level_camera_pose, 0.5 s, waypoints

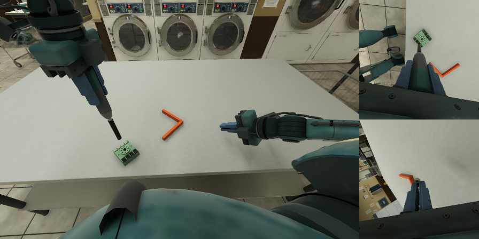R 173 400 346, -59 60 54, 39 80 -46, 4. L -190 186 260, 0 100 0, 9 0 100, 28. Base. Head -17 46. Camera 481, 0 72 70, 100 0 0
R543600336441560554539580454004 L452547315500600500509500600028 B500500500 E500500

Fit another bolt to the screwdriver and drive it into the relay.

R534600333435547559565576511000 L452546315500600500509500600000
